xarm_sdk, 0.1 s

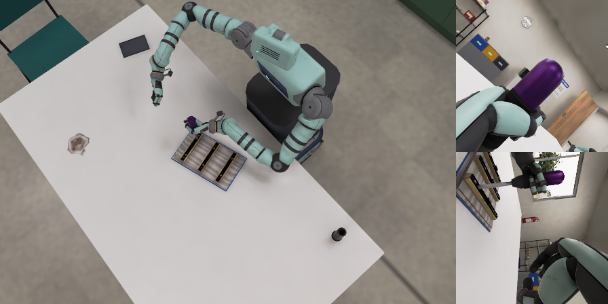R 585 -325 151, 69 8 -72, 28 89 37, 3, tips 14 28 91, 15 50 91, 5 37 62. L 532 -147 186, 26 -96 11, -96 -27 -7, 0, tips 30 -52 87, 16 -29 66, 4 -26 63. Base. Camera 830 636 1909, -19 -29 -94, -76 64 -5
right.set_servo_cartesian([585.4, -325.4, 151.0, 153.1, 35.8, 146.0])
right.set_gripper_position(34)
right.move_thumb(14.4, 27.7, 90.6)
right.move_index(15.3, 50.4, 91.3)
right.move_middle(5.4, 36.7, 62.3)
left.set_servo_cartesian([531.9, -147.1, 186.4, -33.1, -82.3, 138.3])
left.set_gripper_position(0)
left.move_thumb(29.8, -51.6, 87.4)
left.move_index(16.4, -28.8, 66.2)
left.move_middle(4.0, -25.7, 63.4)
base.move(0.0, 0.0, 0.0)

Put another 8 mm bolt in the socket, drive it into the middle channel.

right.set_servo_cartesian([585.4, -325.3, 150.9, 153.1, 35.8, 146.0])
right.set_gripper_position(32)
right.move_thumb(14.4, 27.6, 90.6)
right.move_index(15.1, 50.0, 91.3)
right.move_middle(5.4, 36.8, 62.1)
left.set_servo_cartesian([531.9, -147.7, 208.2, -33.1, -82.1, 138.3])
left.move_thumb(28.1, -63.2, 80.1)
left.move_index(16.4, -36.9, 42.3)
left.move_middle(5.0, -38.7, 46.4)
base.move(0.0, -0.2, 0.0)
